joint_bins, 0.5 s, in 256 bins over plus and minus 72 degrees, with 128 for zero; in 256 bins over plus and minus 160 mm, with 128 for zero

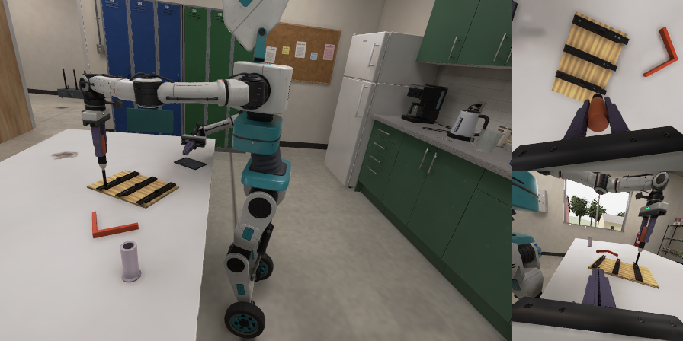R joints 26 39 -50 71 -42 71 -110, 409 -79 93, -9 99 -13, 100 9 0, 2. L joints 85 26 -88 52 86 -87 43, 616 250 171, 1 0 -100, -31 95 0, 35. Torso joints 402. Base. Camera -106 1123 578, 11 -91 -40, -98 -16 11

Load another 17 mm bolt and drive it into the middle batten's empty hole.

128 128 128 128 128 128 128 0 128 128 128 128 128 128 128 50 128 128 128 128
